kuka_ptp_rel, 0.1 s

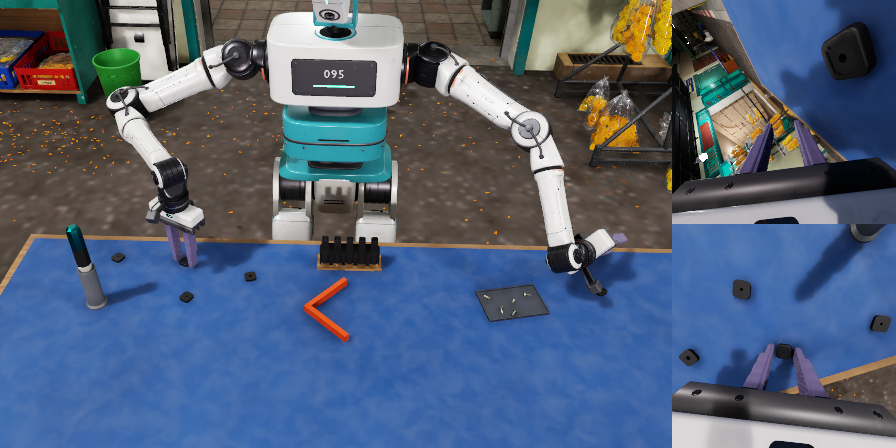R joints 35 68 -48 111 -110 87 64, 388 -359 15, 0 0 -100, -46 -89 0, 36. L joints 75 50 -129 46 -113 96 24, 312 718 43, -62 71 -34, -11 -51 -86, 40. Torso joints 328. Base. Camera 1529 54 1082, -77 -2 -64, -4 100 1

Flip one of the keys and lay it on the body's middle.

R: PTP_REL {A1 -0.18, A2 -0.10, A3 -0.12, A4 -0.21, A5 -0.20, A6 -0.27, A7 -0.09}
